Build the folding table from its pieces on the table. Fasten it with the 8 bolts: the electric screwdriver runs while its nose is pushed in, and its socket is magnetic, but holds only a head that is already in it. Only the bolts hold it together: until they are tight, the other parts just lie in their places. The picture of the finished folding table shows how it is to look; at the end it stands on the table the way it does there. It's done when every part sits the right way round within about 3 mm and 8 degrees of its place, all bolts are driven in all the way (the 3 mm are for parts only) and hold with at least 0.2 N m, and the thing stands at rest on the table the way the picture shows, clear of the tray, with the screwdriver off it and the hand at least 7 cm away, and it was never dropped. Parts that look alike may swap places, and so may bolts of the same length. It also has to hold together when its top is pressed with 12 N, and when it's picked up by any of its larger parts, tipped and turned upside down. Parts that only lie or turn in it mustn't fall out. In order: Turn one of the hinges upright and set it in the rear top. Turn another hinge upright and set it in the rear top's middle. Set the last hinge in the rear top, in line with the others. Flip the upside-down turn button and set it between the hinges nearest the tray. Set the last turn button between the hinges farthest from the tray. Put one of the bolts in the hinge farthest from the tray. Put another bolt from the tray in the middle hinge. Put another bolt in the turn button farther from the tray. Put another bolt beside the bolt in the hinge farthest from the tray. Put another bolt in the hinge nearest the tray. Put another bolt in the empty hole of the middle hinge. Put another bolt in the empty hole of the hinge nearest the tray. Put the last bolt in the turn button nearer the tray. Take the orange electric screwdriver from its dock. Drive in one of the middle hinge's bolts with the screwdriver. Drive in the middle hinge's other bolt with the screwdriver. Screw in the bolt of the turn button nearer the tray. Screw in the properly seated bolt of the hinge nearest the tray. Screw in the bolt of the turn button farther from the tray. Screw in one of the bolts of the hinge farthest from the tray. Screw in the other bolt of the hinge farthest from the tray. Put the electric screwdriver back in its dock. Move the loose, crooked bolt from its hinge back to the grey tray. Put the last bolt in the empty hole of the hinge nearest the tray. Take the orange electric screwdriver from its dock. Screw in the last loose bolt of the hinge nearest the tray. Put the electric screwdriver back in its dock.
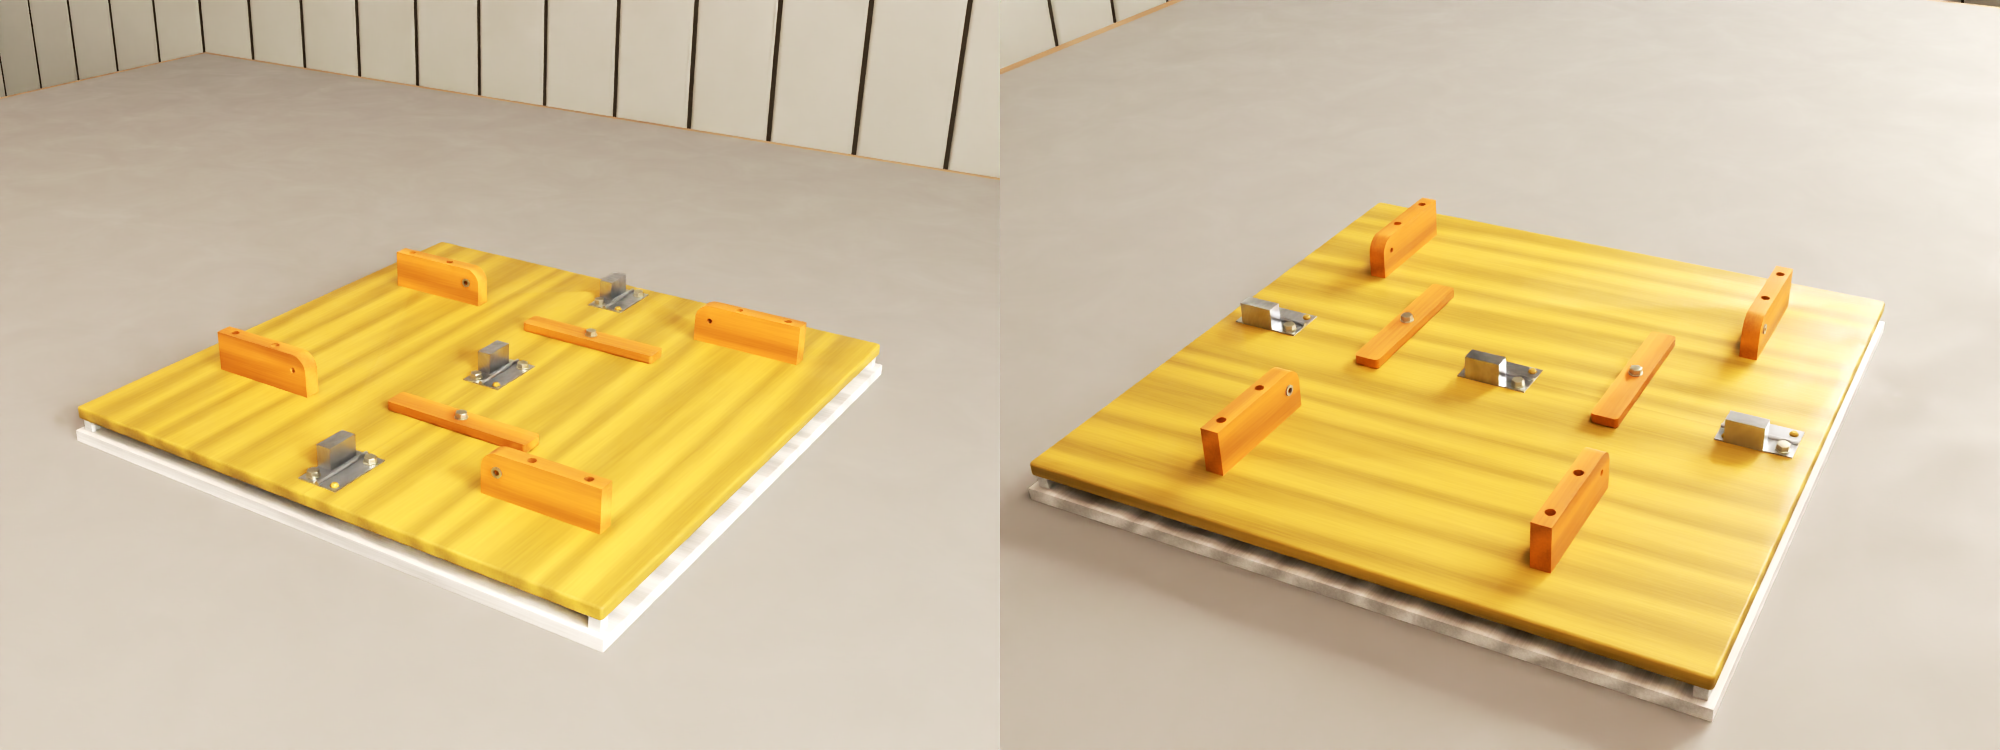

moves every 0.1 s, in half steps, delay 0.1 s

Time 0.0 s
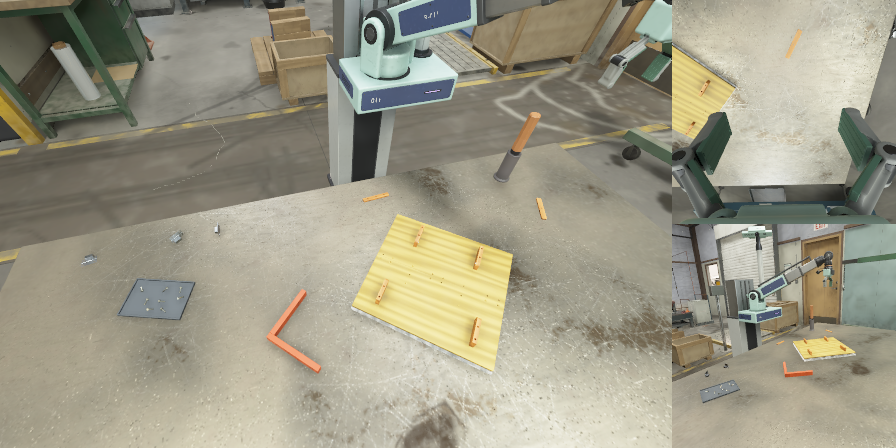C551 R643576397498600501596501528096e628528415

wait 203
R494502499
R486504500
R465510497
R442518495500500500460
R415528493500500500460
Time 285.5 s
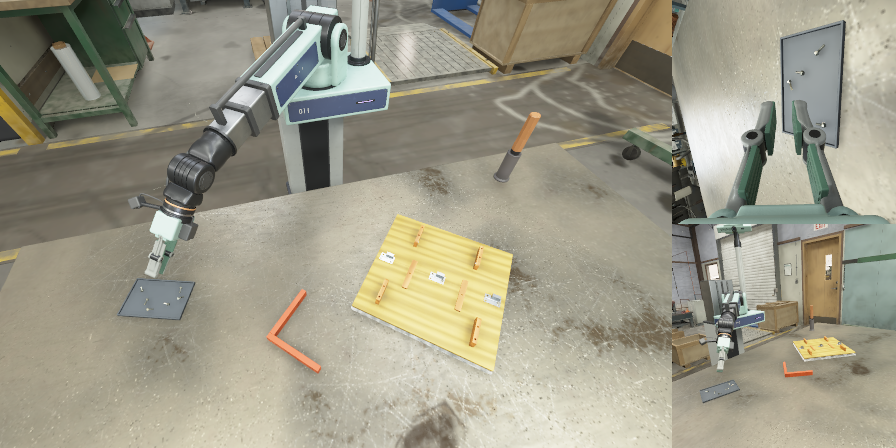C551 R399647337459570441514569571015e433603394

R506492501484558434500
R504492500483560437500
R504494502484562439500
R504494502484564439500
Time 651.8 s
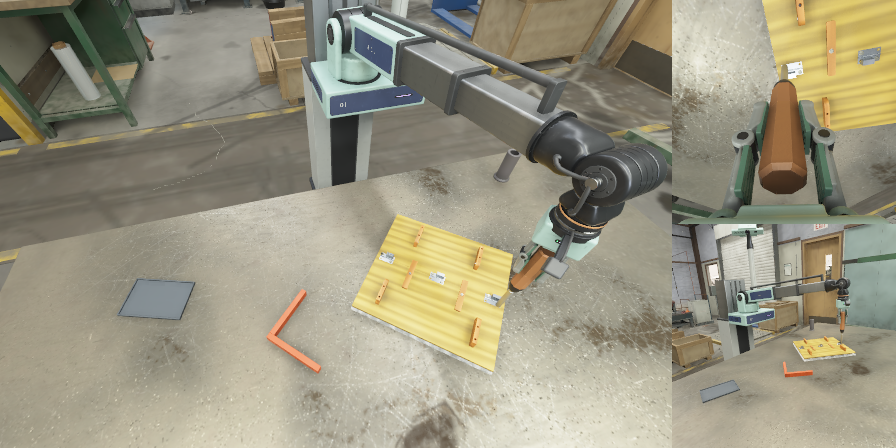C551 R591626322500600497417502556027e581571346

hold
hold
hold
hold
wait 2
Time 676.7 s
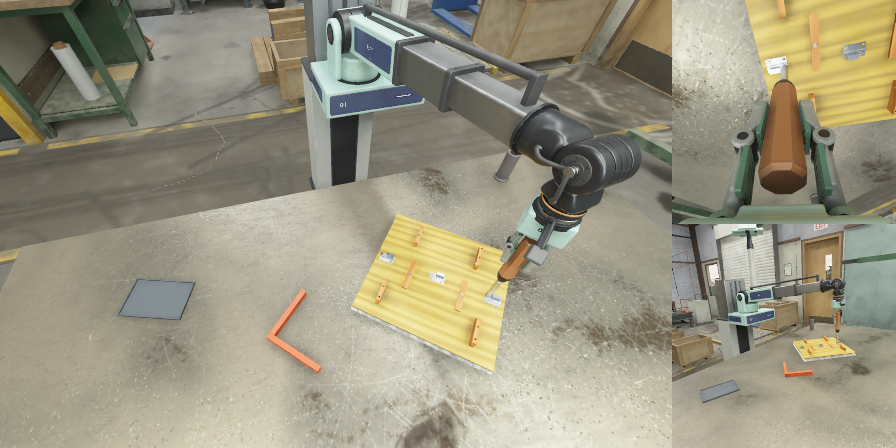C551 R587626328500600498417502555027e577571351

hold
hold
hold
hold
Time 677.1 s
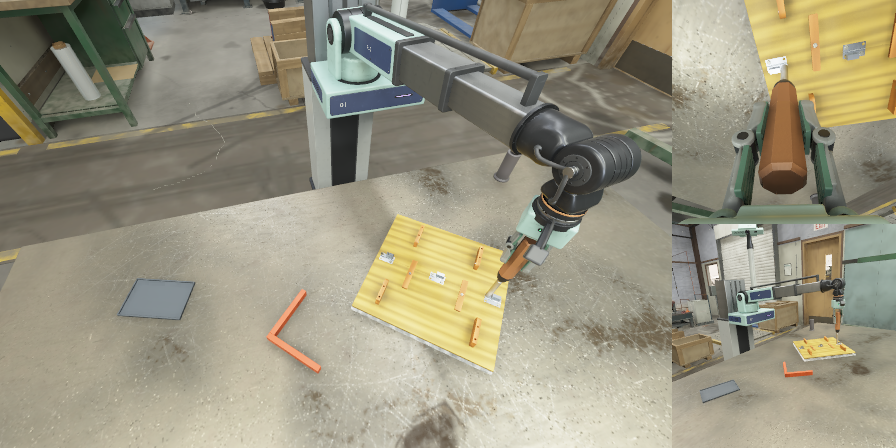C551 R587626328500600498417502556027e576571351

hold
hold
hold
hold
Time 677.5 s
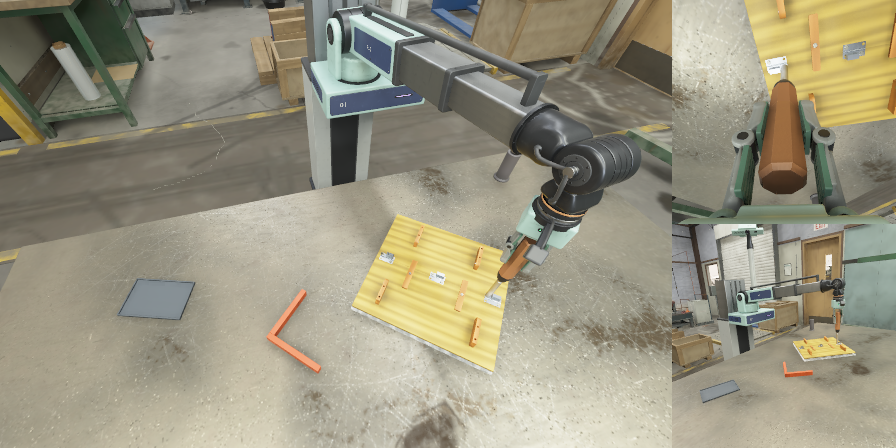C551 R587626328500600498417502556027e576571351

hold
hold
hold
hold
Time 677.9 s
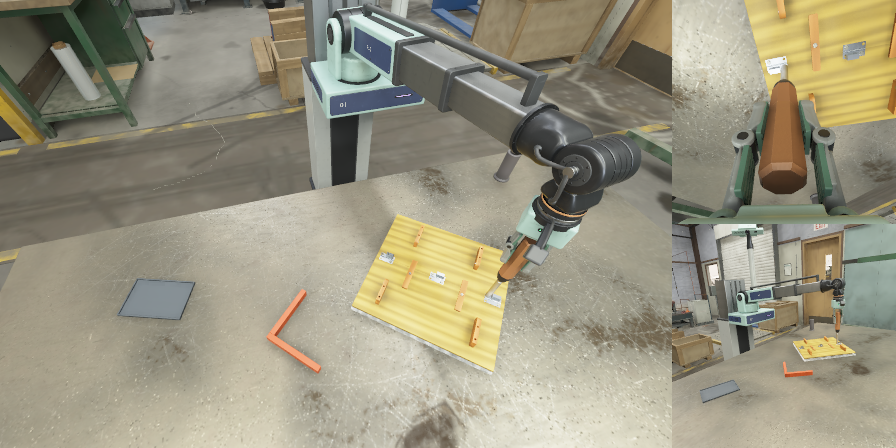C551 R587626328500600498417502556027e576571351

hold
hold
hold
hold
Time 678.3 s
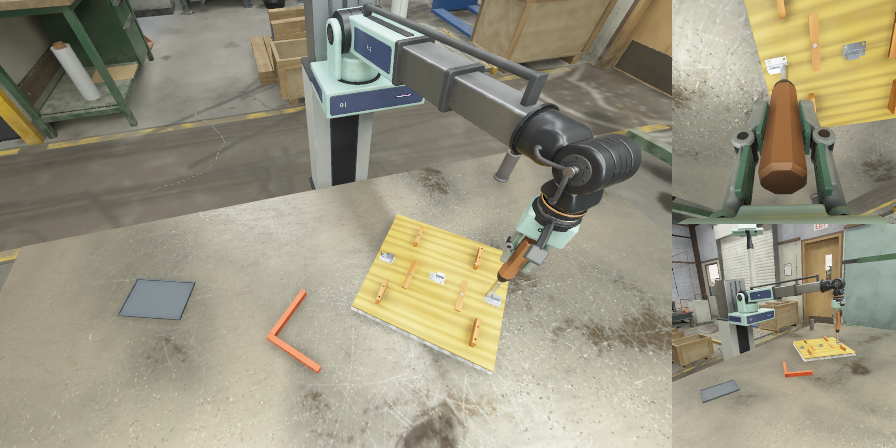C551 R587626328500600498417502556027e576571351

hold
hold
hold
hold
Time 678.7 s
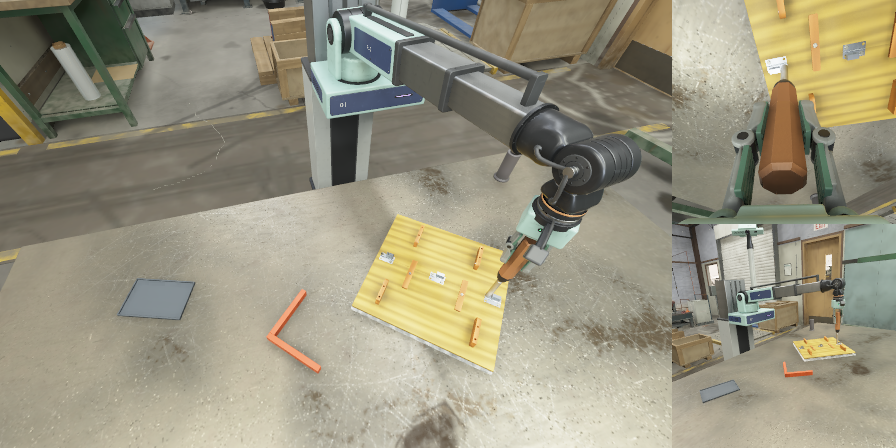C551 R587626328500600498417502556027e576571351

hold
hold
hold
hold
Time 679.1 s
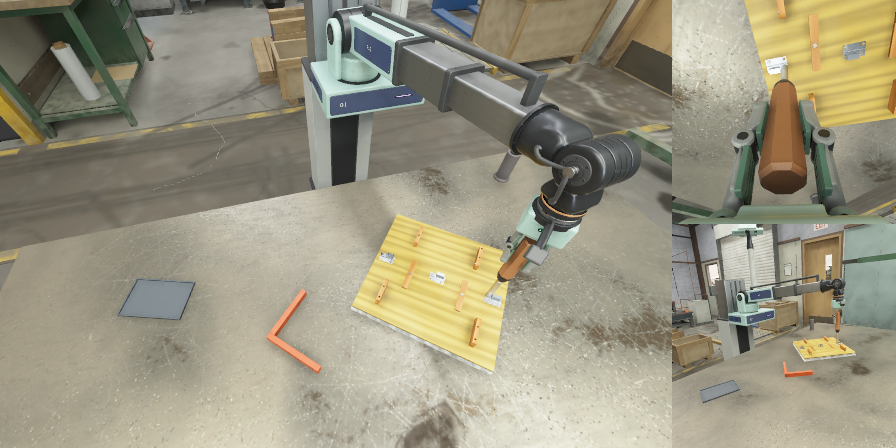C551 R587626328500600498417502556027e576571351

hold
hold
hold
hold
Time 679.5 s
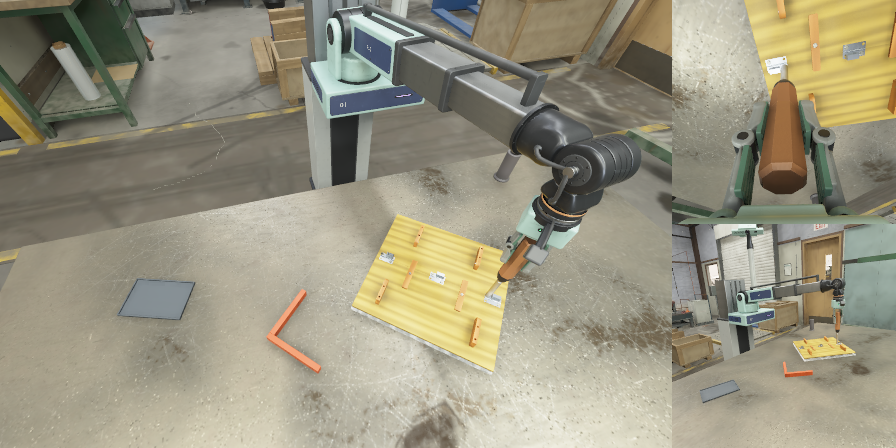C551 R587626328500600498417502556027e576571351

hold
hold
hold
hold
hold
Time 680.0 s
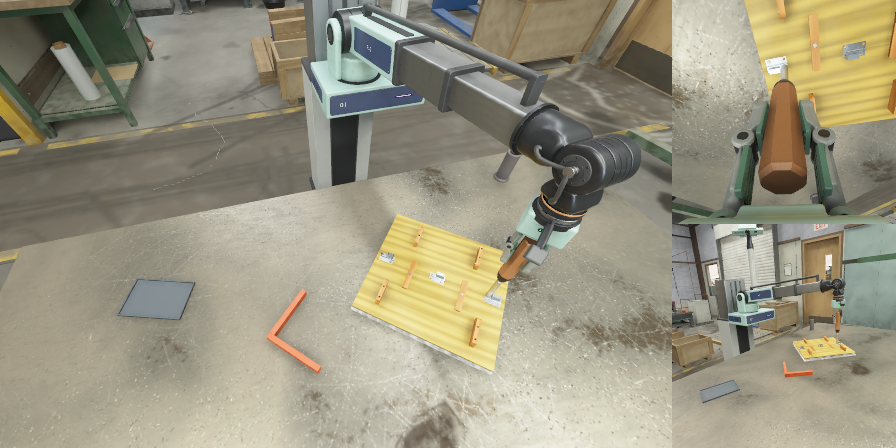C551 R587626328500600498417502556027e576571351

hold
hold
hold
hold
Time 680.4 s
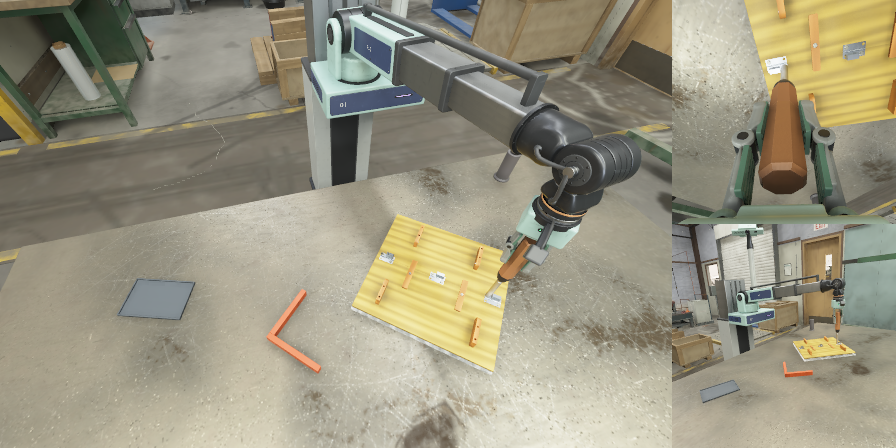C551 R587626328500600498417502556027e576571351

hold
hold
hold
hold
hold
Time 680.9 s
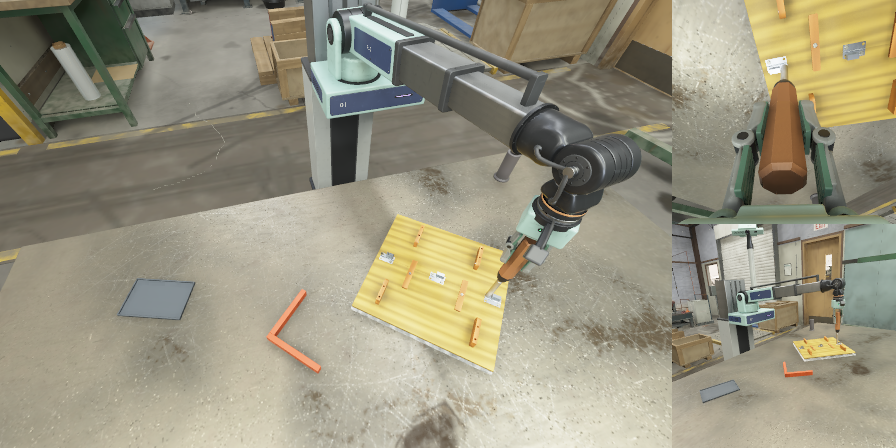C551 R587626328500600498417502556027e576571351

hold
hold
hold
R501510497
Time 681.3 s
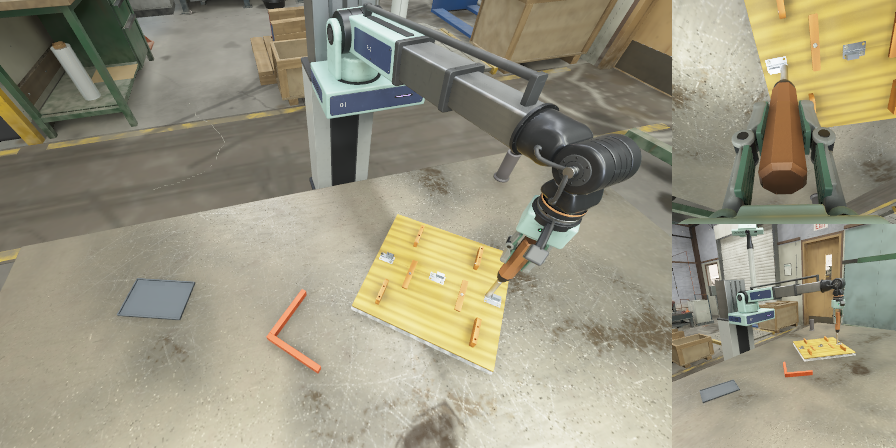C551 R587626328500600498417502556027e576571351

R501506497500496500500
R501502497500494500500
R499500498500494500500
hold
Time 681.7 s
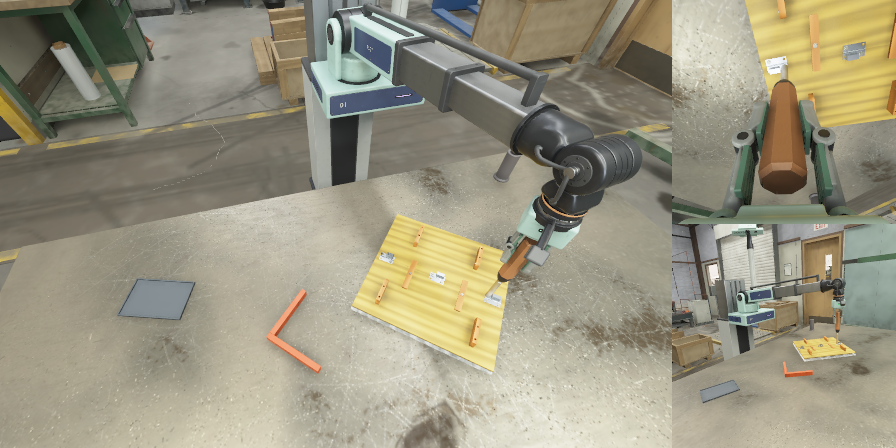C551 R587626327500600498416501555027e577570351

hold
R500486500
R501442497
R501416497
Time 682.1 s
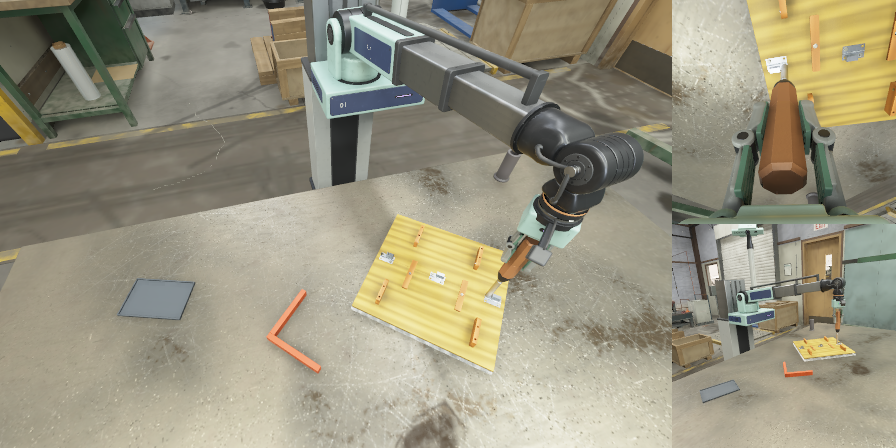C551 R587625327501600498416501554027e576568351

R500422500
hold
hold
hold
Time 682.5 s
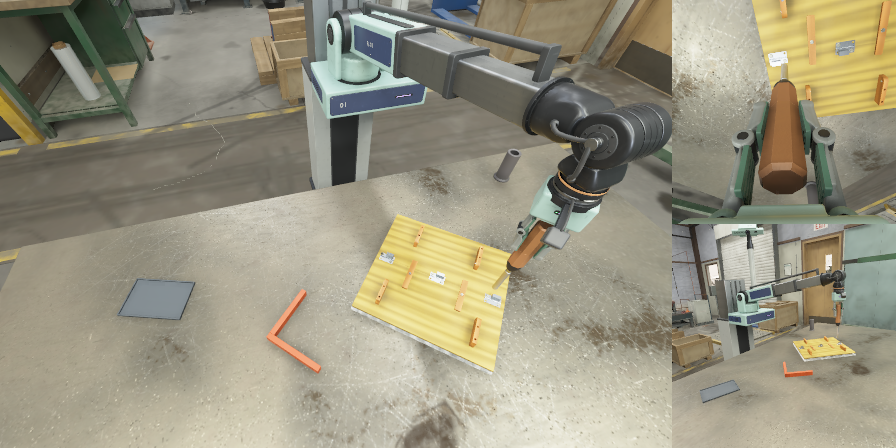C551 R587614327500600498416502554027e577560351

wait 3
R500498500
R500496500
R501492502
R502488503
R506482513
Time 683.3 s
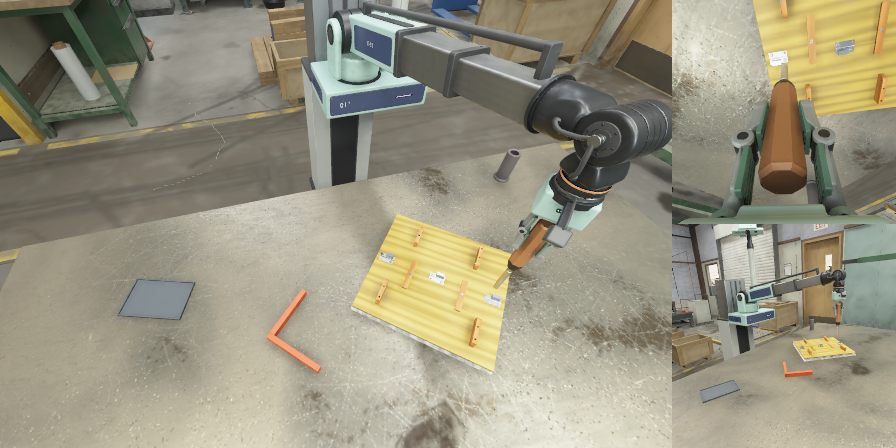C551 R587614327500600498416502554027e577559351

R513476532
R522472557
R535470584
R546470604
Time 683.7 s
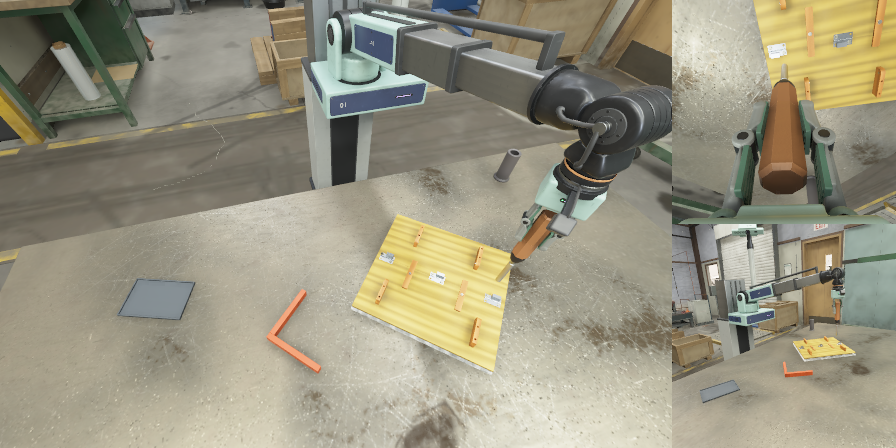C551 R589610333500600498416501554027e579556358

R553470618
R555472626500502500500
R558472630
R559474631
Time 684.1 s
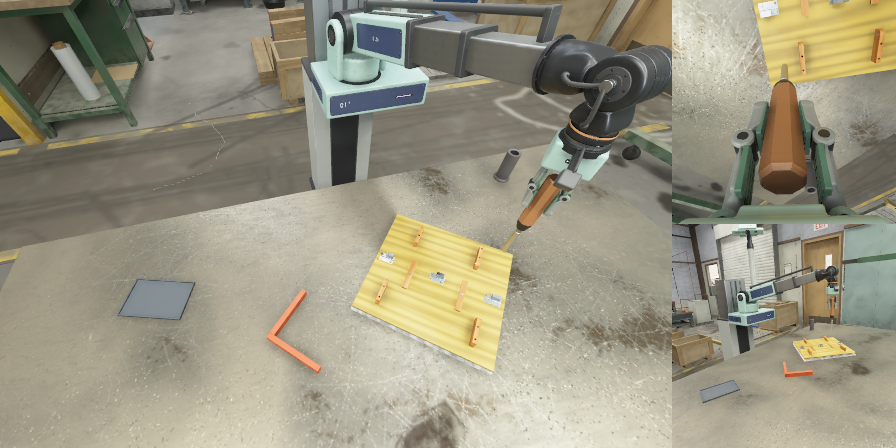C551 R598606352500600497416502554027e586553377

R559478631
R557480632502502499500
R558480634
R558482634
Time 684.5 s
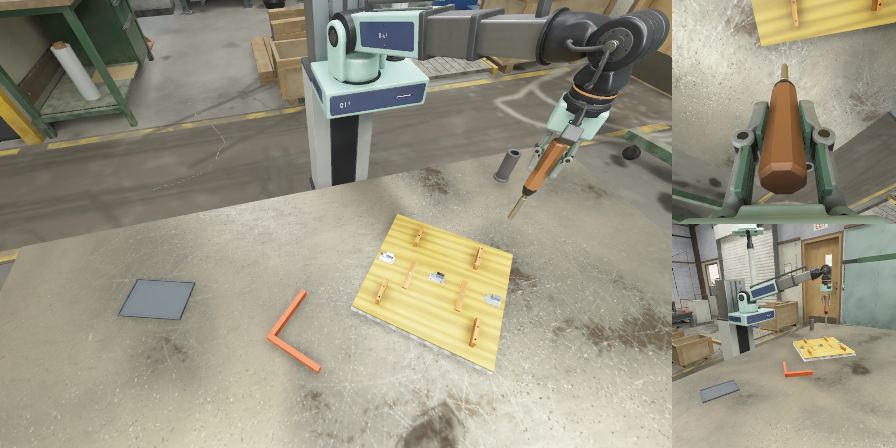C551 R607602373500600497416502555027e593550396

R558484634
R557486632
R556488631503502501500
R556490631
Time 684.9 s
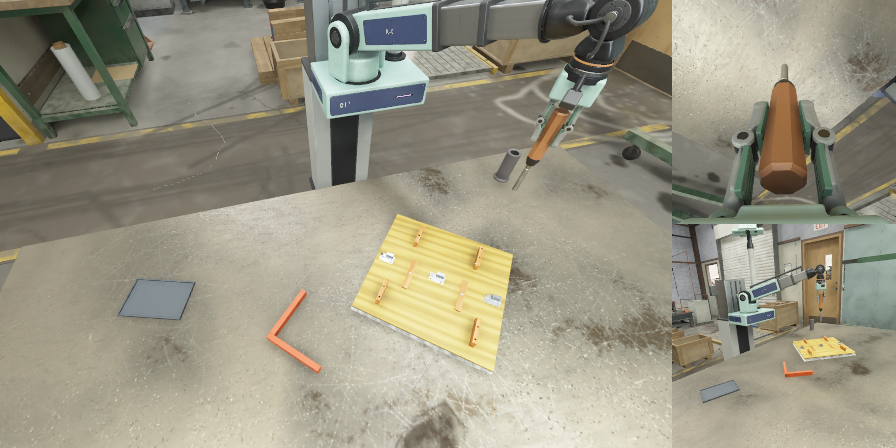C551 R617600394500600497417502555027e600549415

R557492632
R557494632500502500500
R558496630
R552500621
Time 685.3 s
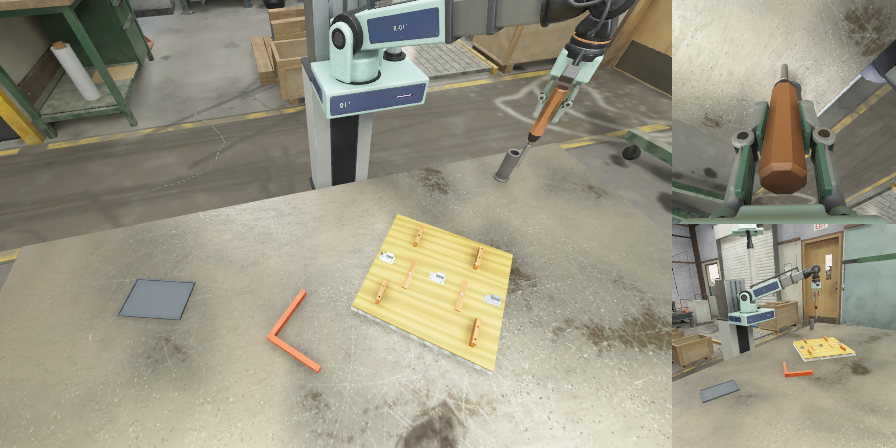C551 R626599415500600497417501556027e607548433

R545506602
R534510578
R523514550
R513514527502500499500
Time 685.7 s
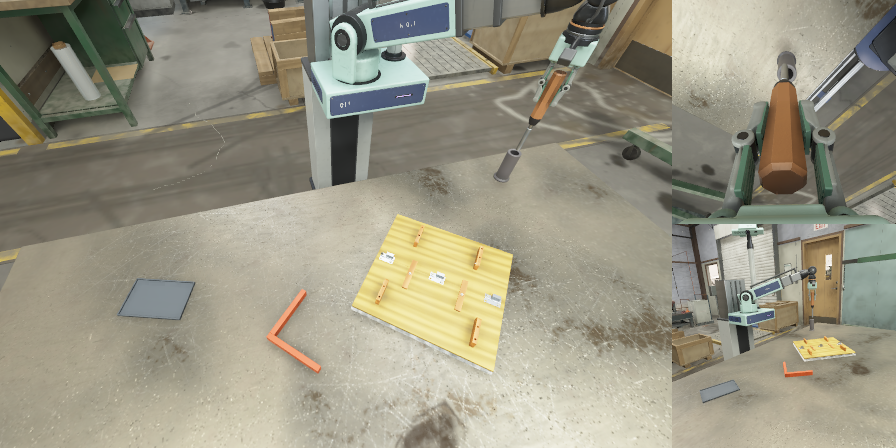C551 R633600431500600497418501557027e612550445

R506510513
R503512505
R501520502
R500534500
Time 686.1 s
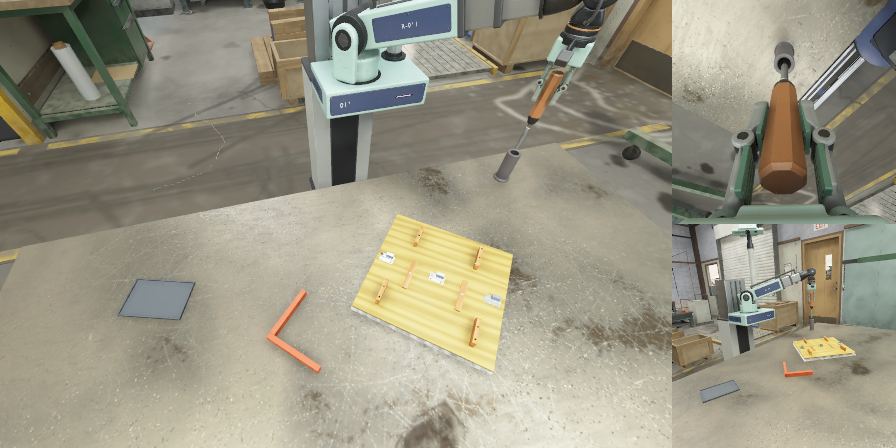C551 R634602434500600498418501557027e612552447

R500546500
R500556500
R500560500
R498564501
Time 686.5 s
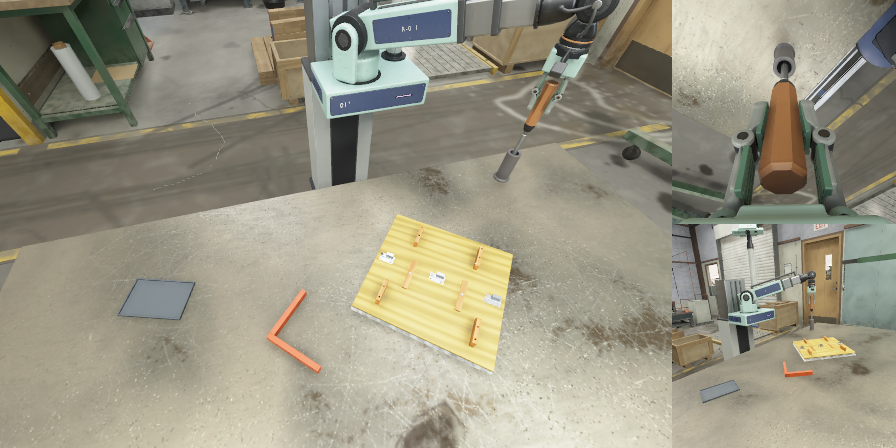C551 R634610434500600498418501557027e612559447

R497562499
R497558499
R500546500
R500536500
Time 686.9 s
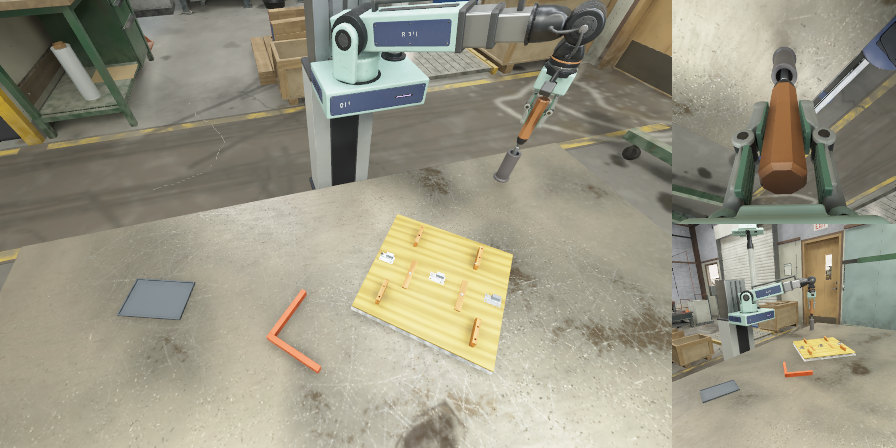C551 R634620434500600498418501557027e611567447

R500524500
R500516500
hold
hold
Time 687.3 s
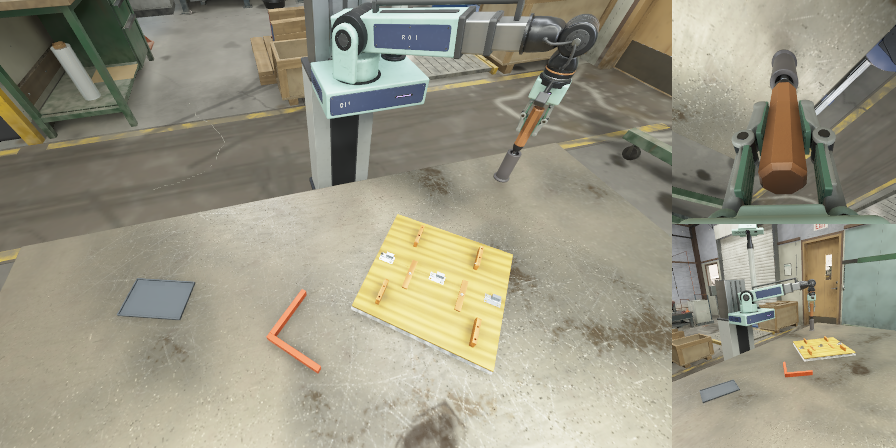C551 R634624434500600498418501557027e611570447

hold
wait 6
R500502500
R500504500
R500508500
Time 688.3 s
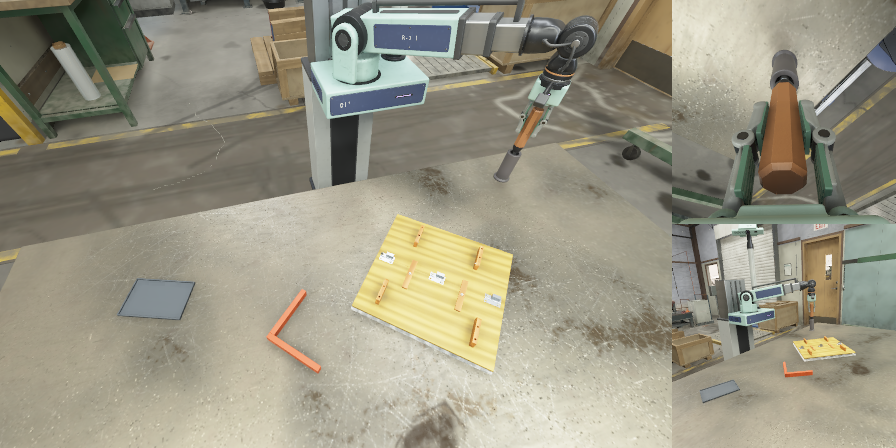C551 R634625434500600498418501557027e612570447

R500508500
R501510502
R501508502
R501508502
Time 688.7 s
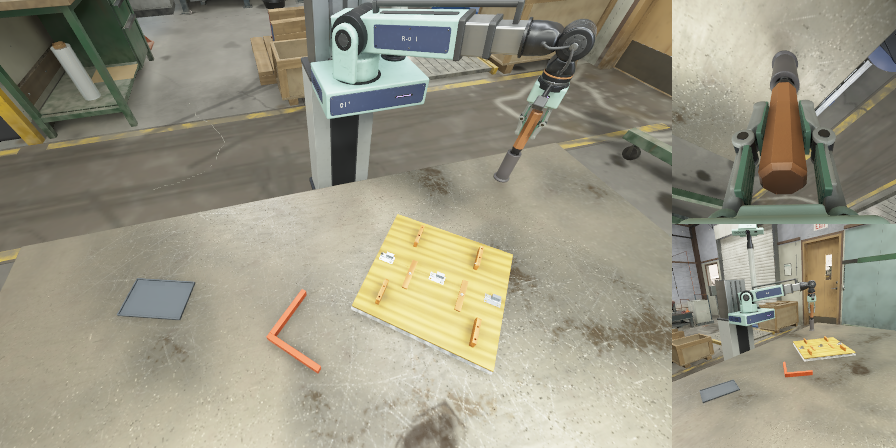C551 R634627434500600498418501557027e612572447

R500508500
R500508500
R500506500
R500504500
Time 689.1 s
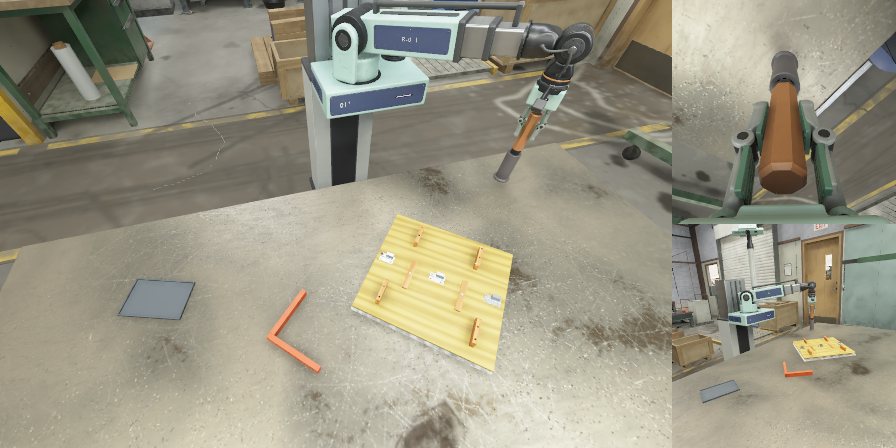C551 R634628434500600498418501557027e612573447

R500504500
R500504500
R500504500
R500498500
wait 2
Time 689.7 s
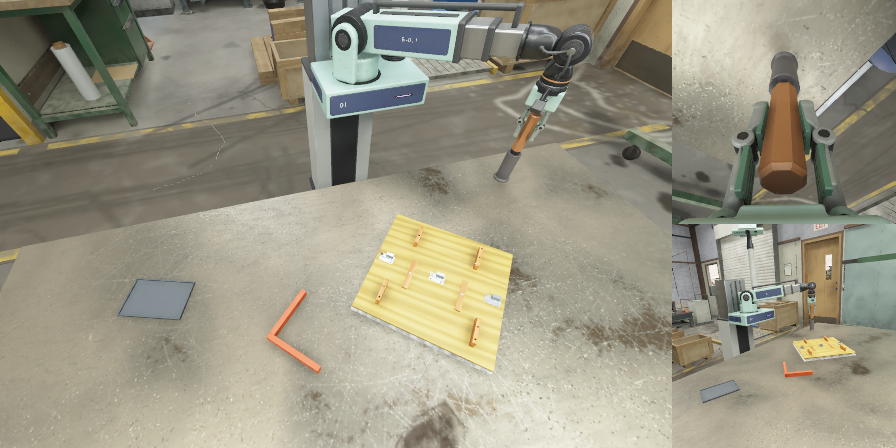C551 R634629434500600498418501557027e612573447

hold
hold
hold
R500500500500500500521
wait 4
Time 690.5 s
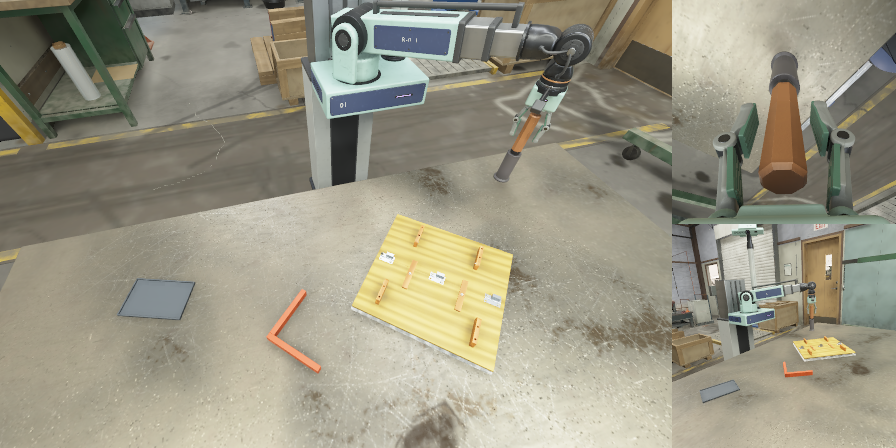C551 R634629434500600498418501557048e612573447

R500492500
R500482500
R500462500
R500442500
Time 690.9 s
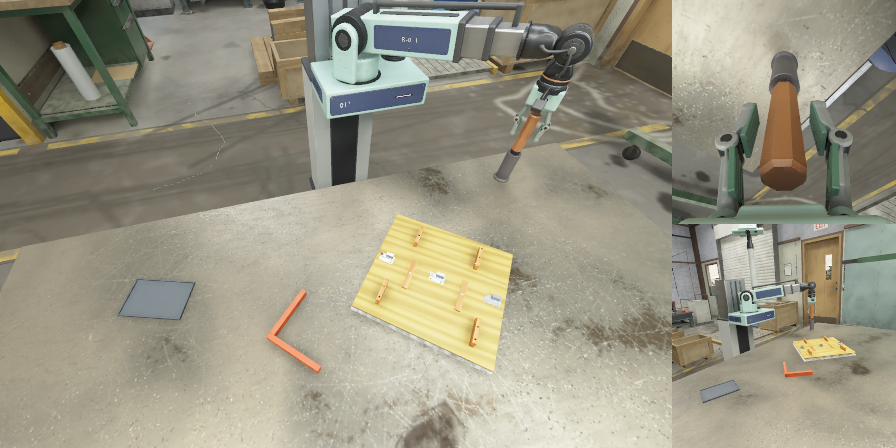C551 R634627434500600498418501557048e612571447

R501422502
R501408502
R500406500
R500412500
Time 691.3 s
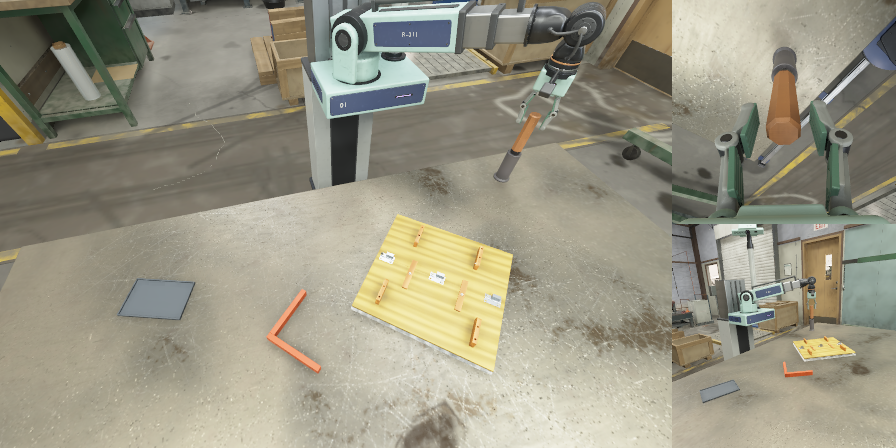C551 R634615434500600498418501557048e612560447

R500430500
R500450500
R500470500
hold
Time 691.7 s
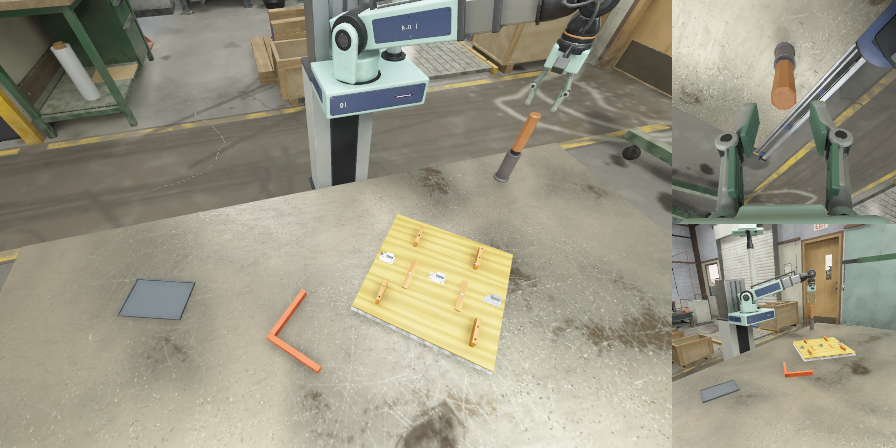C551 R634603434500600498418501557048e612552447

hold
hold
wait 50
R500498500
R500496500
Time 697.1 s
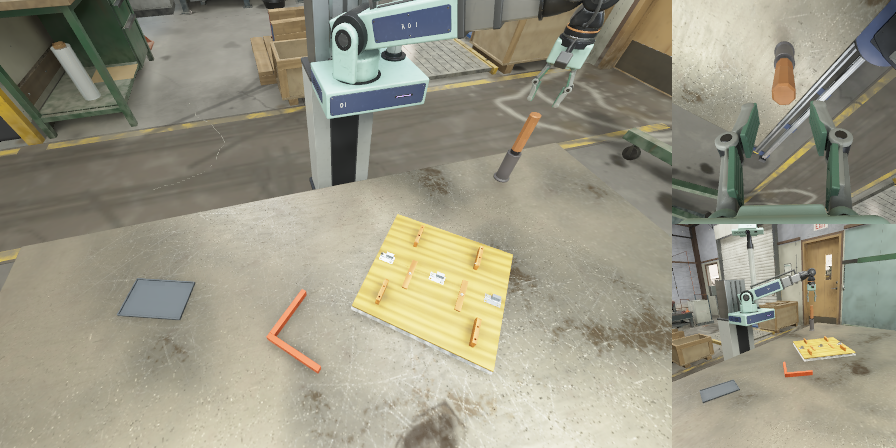C551 R634602434500600498418501557048e613552447

R500490500
R500484500
R495480496500502500500
R487480492
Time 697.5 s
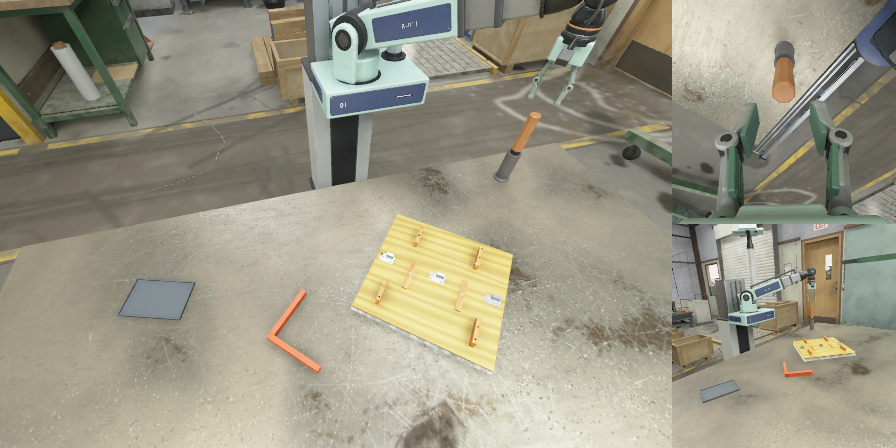C551 R634600434500600498418501557048e612550446

R473490480500506500500
R454504466500508500500
R432522451500514500478
R415536438500518500500
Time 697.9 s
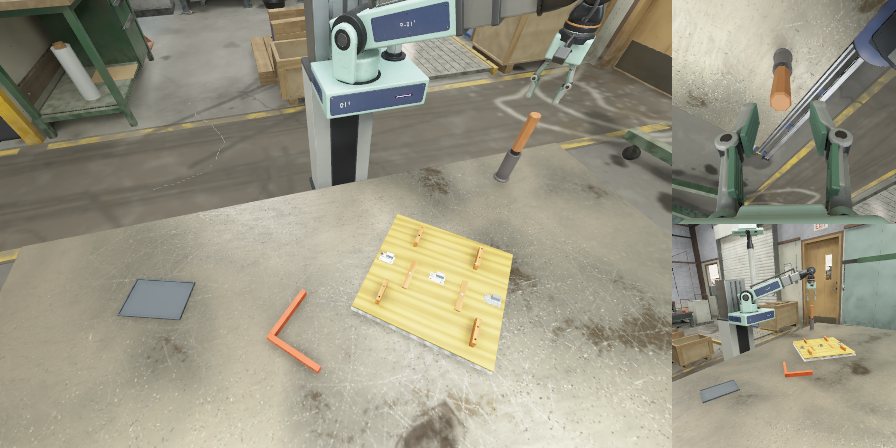C551 R628600429500600498420501560048e607550443

R405546430500520500500
R399550425500520500500
R398552423500520500500
R398552423500520500500
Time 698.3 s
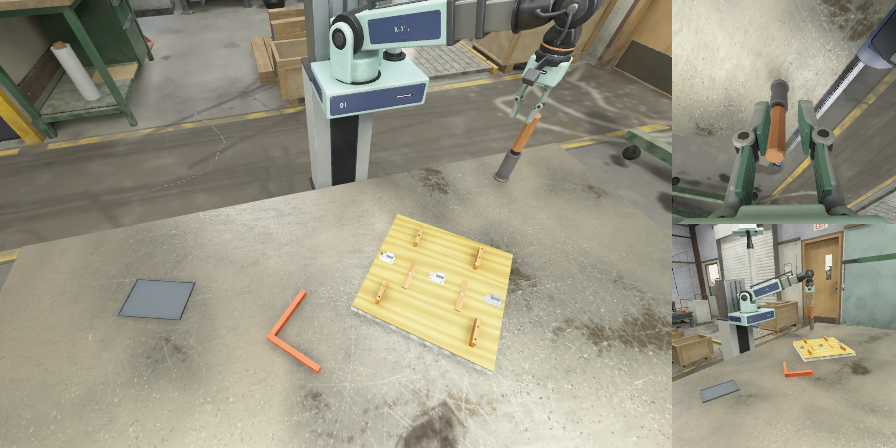C551 R612608417500600499427501569026e593556434

R398554423500520500500
R398554423498520501500
R395554423498520501500
R395554423498522501500
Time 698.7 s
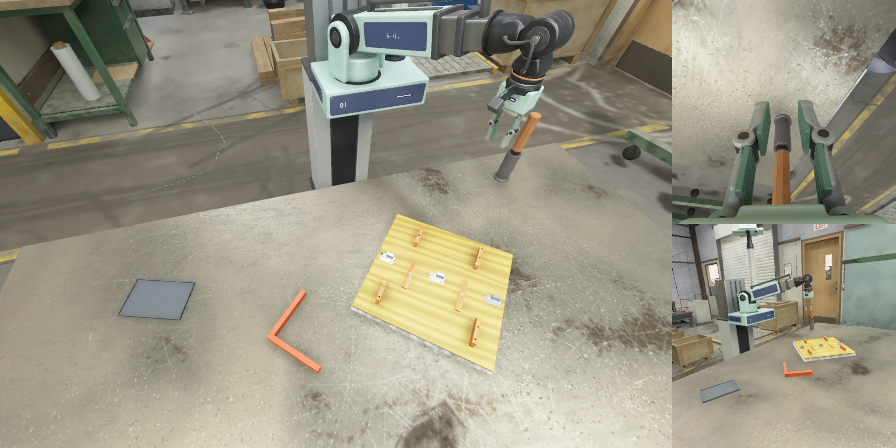C551 R596617405500600499436501576026e579564424

R393552424498522501500
R396552424499522503500
R396552424499520503500
R396554424501520502500
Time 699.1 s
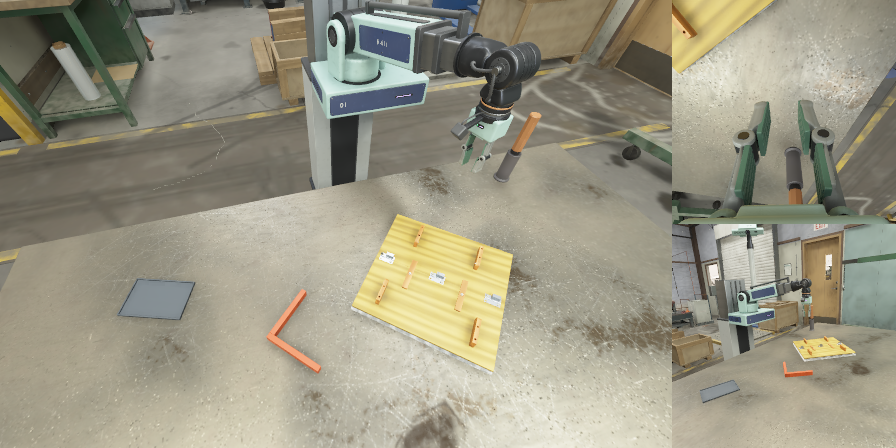C551 R579625392500600499445501584026e566571414

R393554424500520500500
R393554424500520500500
R393554424498520501500
R395554423498522501500
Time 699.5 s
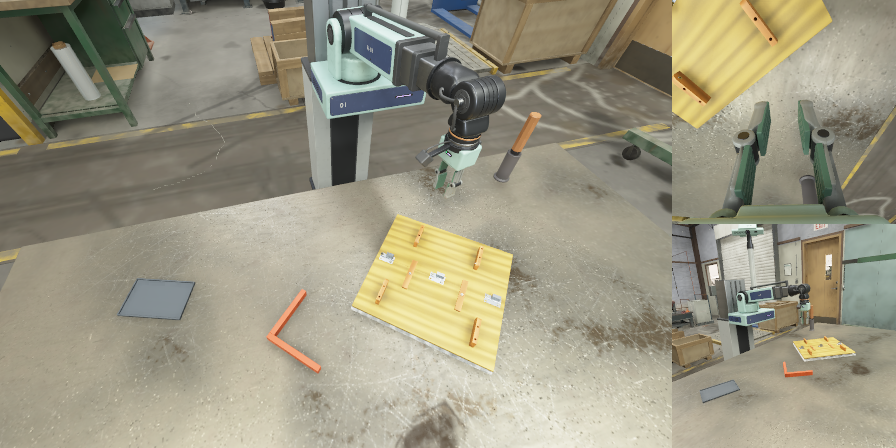C551 R562634380500600500455500589026e552578403

R395554423498522501500
R395554423498520501500
R396554424498520501500
R400554426501520502500
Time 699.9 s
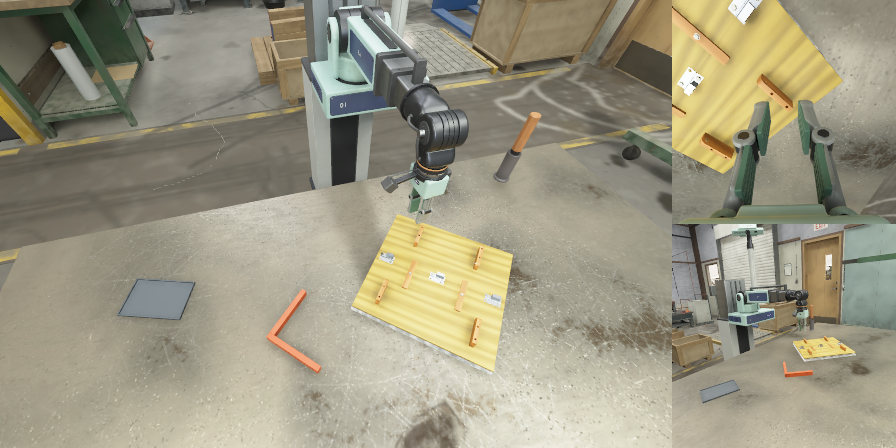C551 R545643367500600499465501594026e539585392

R410552434501518502500
R425550446501514502500
R443544460498510501500
R465540475
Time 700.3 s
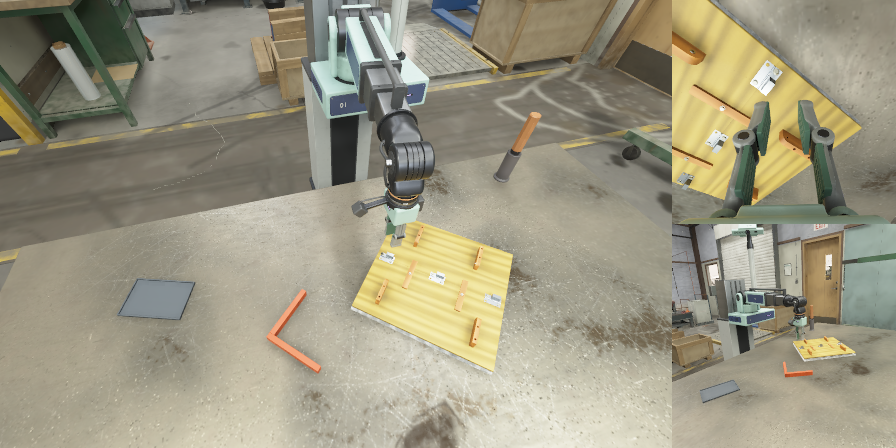C551 R532651358500600500474500597026e528592383

R482530488498504501500
R494522494
hold
R500506500
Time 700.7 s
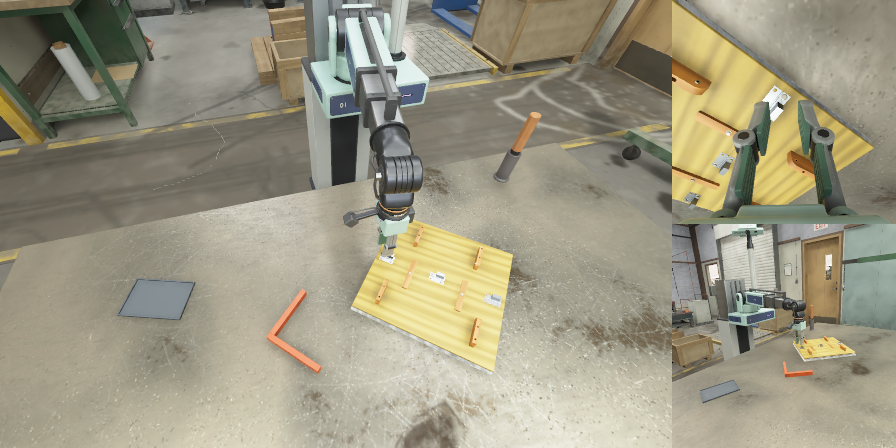C551 R530655356499600499475500597026e527595381

R500502500
hold
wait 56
R500500500500500500488
R497500499
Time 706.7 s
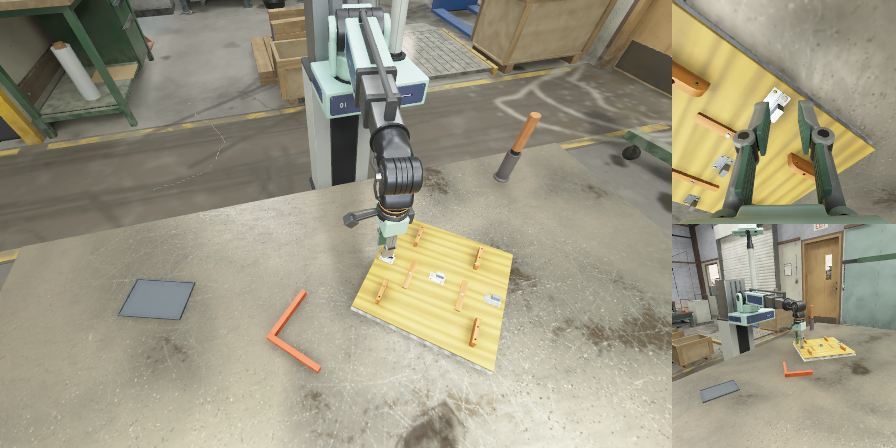C551 R530656356499600499475500597026e527595381

R494502499
R492504498
R490506499
R490508499
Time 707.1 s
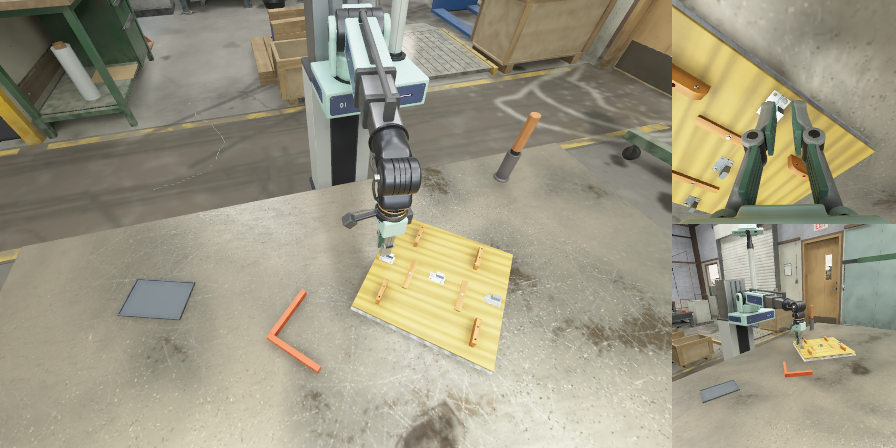C551 R529656356499600499476500597014e526596381

R492508498
R494508499
hold
hold
